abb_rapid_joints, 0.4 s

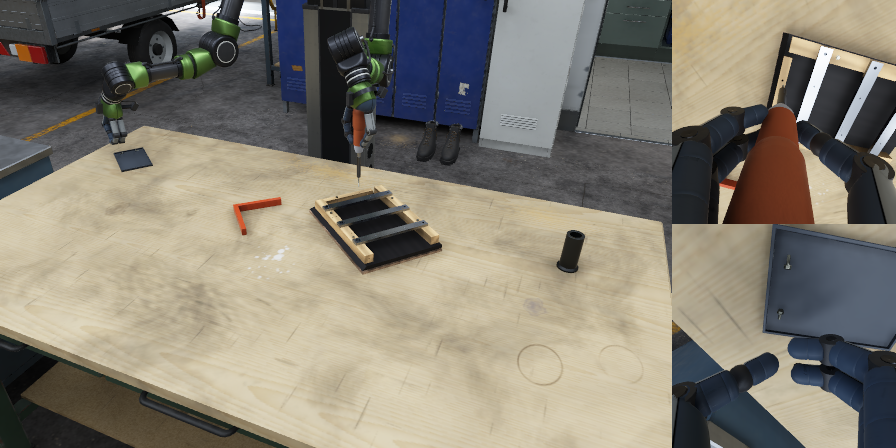R joints 27 19 72 -42 -84 -88, 528 -528 52, 11 -8 -99, 42 91 -3, 7, tips 0 -13 130, 12 12 131, -12 12 131. L joints 5 7 114 -30 -93 -137, 518 314 194, 2 -1 -100, 54 84 0, 19, tips 0 16 144, 12 -21 146, -12 -18 146. Torso joints 658. Base. Camera 1759 776 764, -78 -33 -53, -39 92 0
T_ROB_R: MoveAbsJ [26.6,19.5,72.4,-41.6,-84.1,-87.8], vmax, fine, tool0;
T_ROB_R: g_MoveTo 7.4;
T_ROB_R: Set_thumb [0.0,-12.7,129.8];
T_ROB_R: Set_index [11.5,11.6,130.7];
T_ROB_R: Set_middle [-11.5,12.2,130.9];
T_ROB_L: MoveAbsJ [5.4,7.1,114.4,-29.6,-92.9,-136.8], vmax, fine, tool0;
T_ROB_L: g_MoveTo 18.8;
T_ROB_L: Set_thumb [0.0,16.0,144.0];
T_ROB_L: Set_index [11.5,-21.3,146.2];
T_ROB_L: Set_middle [-11.5,-18.4,145.9];
Set_torso [657.8];
Set_base [0.0,0.0,0.0];

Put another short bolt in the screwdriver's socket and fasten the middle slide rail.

T_ROB_R: g_MoveTo 7.2;
T_ROB_R: Set_thumb [0.0,-12.7,129.7];
T_ROB_R: Set_index [11.5,12.5,130.6];
T_ROB_R: Set_middle [-11.5,11.6,130.8];
T_ROB_L: MoveAbsJ [5.5,6.3,114.5,-29.6,-92.2,-136.5], vmax, fine, tool0;
T_ROB_L: g_MoveTo 4.1;
T_ROB_L: Set_thumb [0.0,-3.2,135.0];
T_ROB_L: Set_index [11.5,-2.1,139.1];
T_ROB_L: Set_middle [-11.5,-3.1,139.9];
Set_base [0.0,-0.1,0.0];
